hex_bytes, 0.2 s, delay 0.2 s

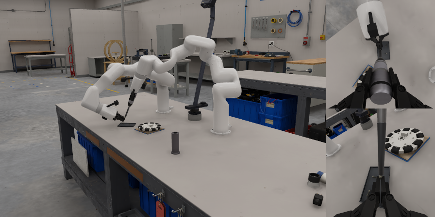R -298 522 1888, 85 50 18, 2 30 -95, 2. L -204 359 1837, -36 89 28, 20 -22 95, 34. Camera 1344, -1 24 97, 100 2 0

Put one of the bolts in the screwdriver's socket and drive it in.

8037FF803800800800FFF800800800800800800FE9
